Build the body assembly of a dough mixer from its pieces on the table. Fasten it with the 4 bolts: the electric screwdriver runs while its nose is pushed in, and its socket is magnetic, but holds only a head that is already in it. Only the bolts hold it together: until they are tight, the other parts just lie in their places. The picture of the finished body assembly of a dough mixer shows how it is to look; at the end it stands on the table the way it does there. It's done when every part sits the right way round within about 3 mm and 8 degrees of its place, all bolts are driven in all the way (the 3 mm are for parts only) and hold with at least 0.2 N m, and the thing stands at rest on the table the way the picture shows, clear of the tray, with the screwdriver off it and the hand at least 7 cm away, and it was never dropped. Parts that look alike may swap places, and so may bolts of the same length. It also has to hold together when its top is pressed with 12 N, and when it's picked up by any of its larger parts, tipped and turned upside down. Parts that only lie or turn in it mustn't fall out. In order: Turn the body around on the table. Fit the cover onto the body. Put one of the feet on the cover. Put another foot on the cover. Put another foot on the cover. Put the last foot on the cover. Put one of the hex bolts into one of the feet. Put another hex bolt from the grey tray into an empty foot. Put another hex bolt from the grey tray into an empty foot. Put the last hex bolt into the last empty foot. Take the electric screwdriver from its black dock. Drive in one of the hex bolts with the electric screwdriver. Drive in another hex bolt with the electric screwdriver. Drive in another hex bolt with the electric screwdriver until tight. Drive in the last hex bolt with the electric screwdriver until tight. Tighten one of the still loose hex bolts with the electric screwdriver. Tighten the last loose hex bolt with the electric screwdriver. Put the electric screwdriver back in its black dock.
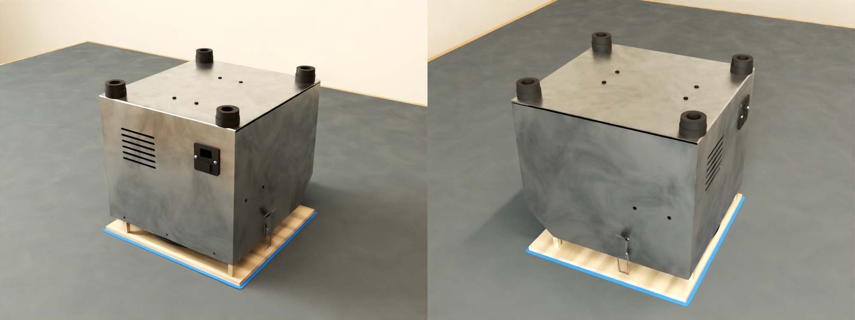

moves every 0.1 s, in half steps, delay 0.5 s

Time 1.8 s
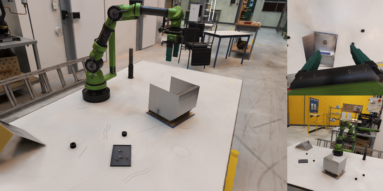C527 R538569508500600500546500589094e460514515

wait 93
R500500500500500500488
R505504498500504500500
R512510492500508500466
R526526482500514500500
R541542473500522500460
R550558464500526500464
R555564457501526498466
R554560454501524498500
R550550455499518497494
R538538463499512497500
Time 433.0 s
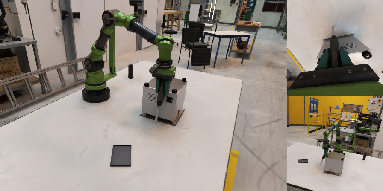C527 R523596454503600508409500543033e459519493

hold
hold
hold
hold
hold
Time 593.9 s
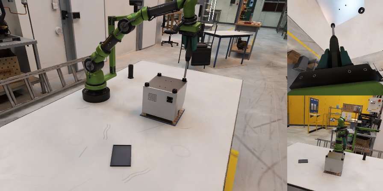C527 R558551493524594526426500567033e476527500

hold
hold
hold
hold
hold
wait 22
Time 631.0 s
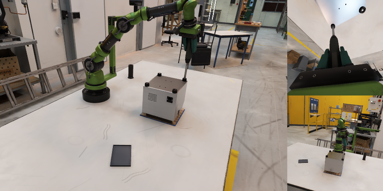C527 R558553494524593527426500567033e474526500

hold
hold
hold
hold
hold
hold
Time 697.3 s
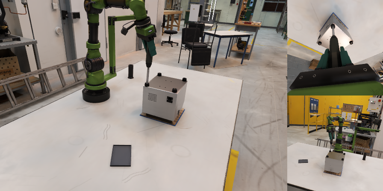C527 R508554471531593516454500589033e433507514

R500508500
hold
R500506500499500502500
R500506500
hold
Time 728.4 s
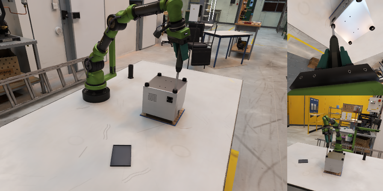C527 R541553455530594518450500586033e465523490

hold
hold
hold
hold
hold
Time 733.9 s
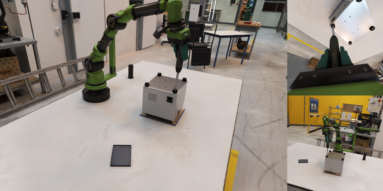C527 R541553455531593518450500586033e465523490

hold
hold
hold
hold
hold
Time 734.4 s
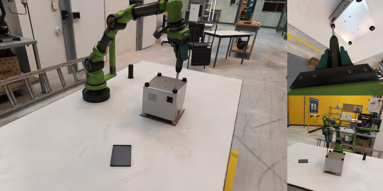C527 R541553455531593518450500586033e465523490

hold
hold
hold
hold
hold
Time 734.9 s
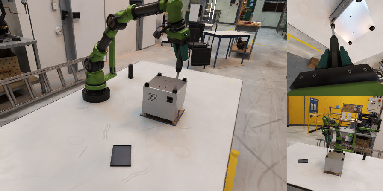C527 R541553455531593518450500586033e465523490

hold
hold
hold
hold
hold
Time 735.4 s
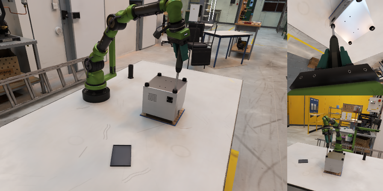C527 R541553455531593518450500586033e465523490

hold
hold
hold
hold
hold
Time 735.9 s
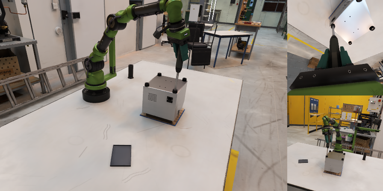C527 R541553455531593518450500586033e465523490

hold
hold
hold
hold
hold
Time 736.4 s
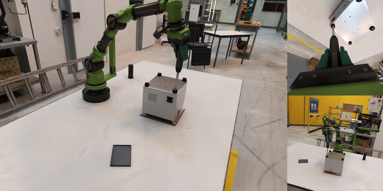C527 R541553455531593518450500586033e465523490

hold
hold
hold
hold
hold
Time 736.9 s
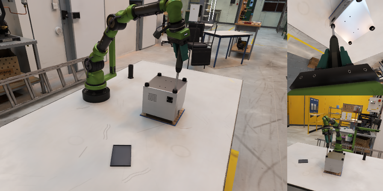C527 R541553455531593518450500586033e465523490

hold
hold
hold
hold
hold
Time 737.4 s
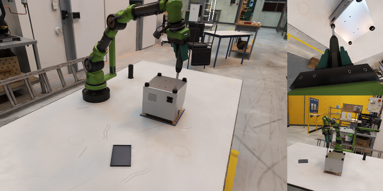C527 R541553455531593518450500586033e465523490

hold
hold
hold
hold
hold
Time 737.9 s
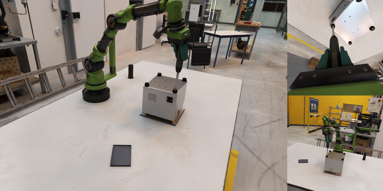C527 R541553455531593518450500586033e465523490

hold
hold
hold
R500504500
hold
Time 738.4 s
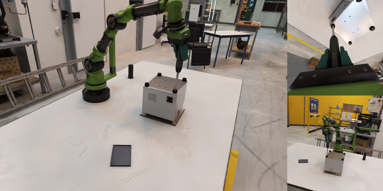C527 R541553455531593518450500586033e465523490

R500506500
hold
R499508497
hold
hold
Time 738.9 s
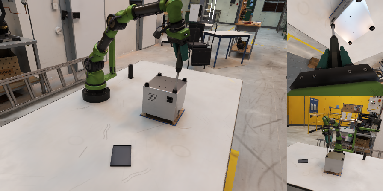C527 R541553455531593518450500586033e465523490

R500506500
hold
hold
hold
hold
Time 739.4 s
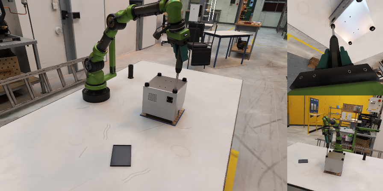C527 R541554455531593518450500586033e465523490

hold
hold
hold
R500508500
hold
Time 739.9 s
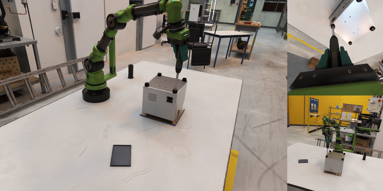C527 R541554455531593518450500586033e464522491

hold
hold
hold
hold
hold
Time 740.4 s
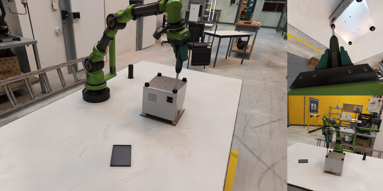C527 R541554455531593518450500586033e464522491

hold
R501506498
hold
hold
R500504500
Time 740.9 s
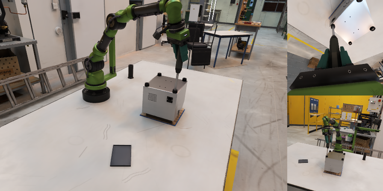C527 R541554455531593518450500586033e464522491

R500500500
R500498500
hold
R500500500
hold
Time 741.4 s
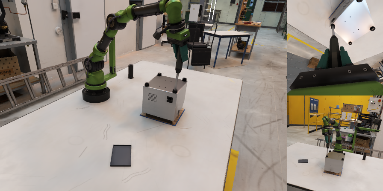C527 R541554455531593518450500586033e465522490

hold
hold
hold
hold
hold
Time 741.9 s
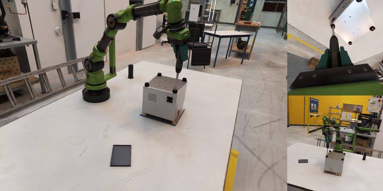C527 R541554455530594518450500586033e465523490

hold
hold
hold
R498502499
R498504499
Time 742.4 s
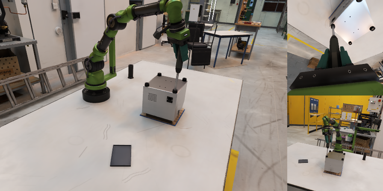C527 R541554455530594518450500586033e465523490

R498506499
hold
R501508498
hold
hold
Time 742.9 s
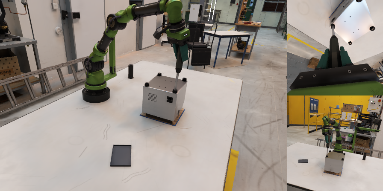C527 R541554455531593518450500586033e465522491

hold
hold
hold
R500508500
hold
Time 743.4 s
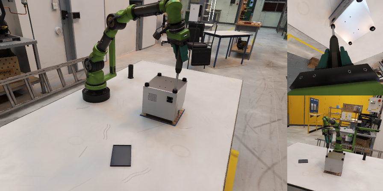C527 R541554455531593518450500586033e465522491

hold
hold
hold
hold
R501508498
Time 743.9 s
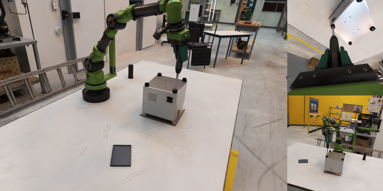C527 R541554455531593518450500586033e464522491

hold
hold
hold
hold
hold
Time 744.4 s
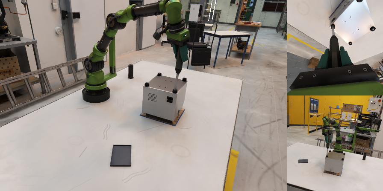C527 R541554455531593518450500586033e464522491

R500508500
hold
hold
hold
hold
